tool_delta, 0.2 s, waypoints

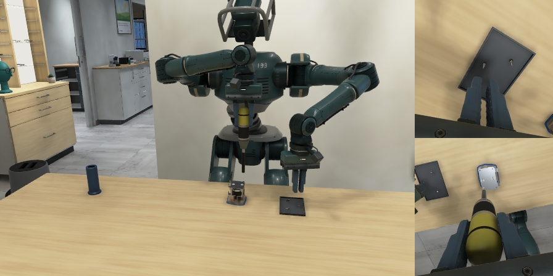R 110 261 1068, -1 100 0, -98 -1 19, 35. L 276 467 997, -2 100 0, -100 -2 -9, 8. Base. Camera 530, -1 28 96, 100 3 0

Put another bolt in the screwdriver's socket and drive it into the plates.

R500500499500500500465 L500498513501500499501
